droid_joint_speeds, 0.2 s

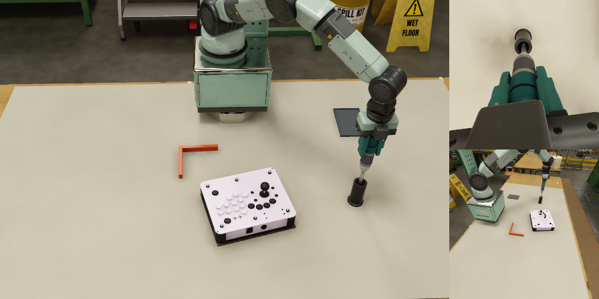R joints -29 53 21 71 -19 60 48, 459 362 218, 0 0 -100, 6 -100 0, 33. Camera 1419 -57 1168, -71 2 -70, 2 100 0

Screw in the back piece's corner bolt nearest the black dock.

[0.11, -0.17, 0.03, 0.04, 0.05, 0.13, -0.10, 1.00]
